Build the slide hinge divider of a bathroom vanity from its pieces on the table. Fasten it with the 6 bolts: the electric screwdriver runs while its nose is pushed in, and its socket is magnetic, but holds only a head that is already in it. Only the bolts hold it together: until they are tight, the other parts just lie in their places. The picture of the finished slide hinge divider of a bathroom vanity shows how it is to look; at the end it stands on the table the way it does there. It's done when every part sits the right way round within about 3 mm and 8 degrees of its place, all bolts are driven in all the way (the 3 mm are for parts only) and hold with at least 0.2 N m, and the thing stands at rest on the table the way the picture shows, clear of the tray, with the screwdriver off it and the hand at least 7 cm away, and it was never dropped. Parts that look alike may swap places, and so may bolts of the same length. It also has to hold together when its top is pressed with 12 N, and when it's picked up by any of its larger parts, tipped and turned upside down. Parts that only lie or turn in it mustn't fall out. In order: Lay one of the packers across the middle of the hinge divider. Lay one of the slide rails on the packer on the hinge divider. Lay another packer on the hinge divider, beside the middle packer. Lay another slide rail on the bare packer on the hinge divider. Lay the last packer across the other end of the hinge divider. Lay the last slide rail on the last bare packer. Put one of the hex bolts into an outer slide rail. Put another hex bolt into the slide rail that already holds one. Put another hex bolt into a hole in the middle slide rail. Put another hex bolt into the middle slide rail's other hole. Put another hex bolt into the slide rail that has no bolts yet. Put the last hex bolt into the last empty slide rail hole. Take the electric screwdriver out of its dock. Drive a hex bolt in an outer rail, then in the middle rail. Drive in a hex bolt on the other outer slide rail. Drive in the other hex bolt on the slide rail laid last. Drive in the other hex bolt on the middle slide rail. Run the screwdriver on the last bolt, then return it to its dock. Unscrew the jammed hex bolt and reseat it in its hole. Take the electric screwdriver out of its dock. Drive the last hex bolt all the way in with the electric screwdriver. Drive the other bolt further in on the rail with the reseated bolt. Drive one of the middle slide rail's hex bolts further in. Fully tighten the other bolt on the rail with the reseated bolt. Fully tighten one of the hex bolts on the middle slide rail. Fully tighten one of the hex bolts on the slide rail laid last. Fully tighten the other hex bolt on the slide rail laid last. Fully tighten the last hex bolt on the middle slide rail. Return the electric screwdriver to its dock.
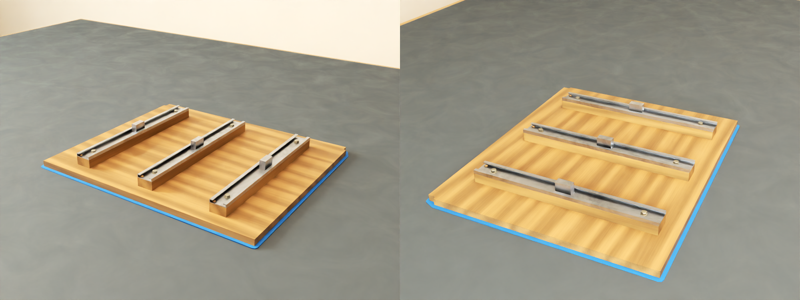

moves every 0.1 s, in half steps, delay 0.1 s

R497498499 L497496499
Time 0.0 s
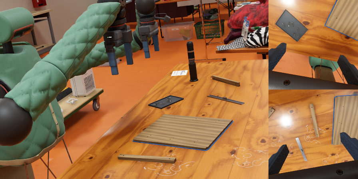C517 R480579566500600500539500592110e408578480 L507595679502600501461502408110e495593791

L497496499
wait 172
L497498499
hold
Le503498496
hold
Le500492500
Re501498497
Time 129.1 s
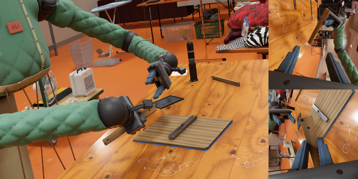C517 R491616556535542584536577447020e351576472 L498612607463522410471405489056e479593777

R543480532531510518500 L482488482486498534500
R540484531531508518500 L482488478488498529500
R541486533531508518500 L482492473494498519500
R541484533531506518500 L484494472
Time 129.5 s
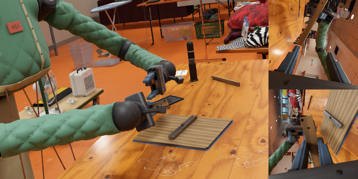C517 R502612563537524590519593468020e361587479 L494610602462503407498400498056e473604772

R543482532531506518500 L487496480498500501500
R541480533531504516500 L491498487
R535482529525502514500 L493498490
R527488522519502511500 L494498492e512500485
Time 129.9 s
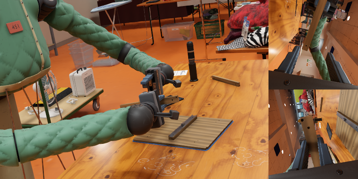C517 R510609569537509592507599487020e367593484 L492609598463502407499400499056e474606769

R517490516513502507500 L495496496
R510494511509502504500
R506494508
R505496506503500501500 L498498501
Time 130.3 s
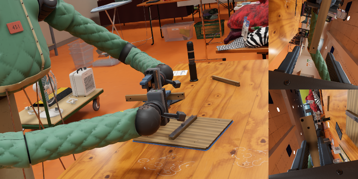C517 R515607573538501592501600498020e372597487 L492609597463501407499400499056e475605769

hold
R501498502501500502500
Re513496503
hold
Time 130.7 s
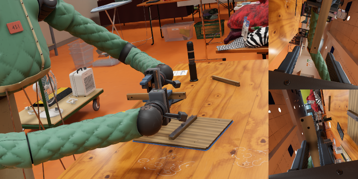C517 R516607573538501592500600499020e372597488 L492609597463502407499400499056e475606769

hold
hold
hold
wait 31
L499496494500500500479
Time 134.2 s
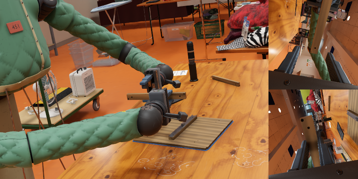C517 R516607573538501592500600499020e373596487 L492609597463502407499400499056e475605769

L502492477
L502488461
L500488448
L499490445501502502500
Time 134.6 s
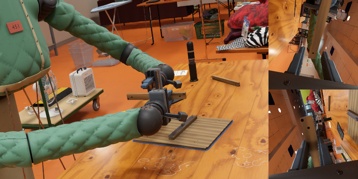C517 R516607573538501592500600499020e373596487 L492608591462501407499400499035e477606764

L493494447
L490494458
L487496471
L491496482e511500478
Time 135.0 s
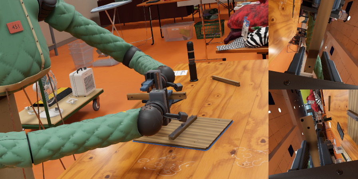C517 R516607573538501592500600499020e373596487 L491607579462501408500400498035e481609753

hold
hold
hold
L497498504500500500465
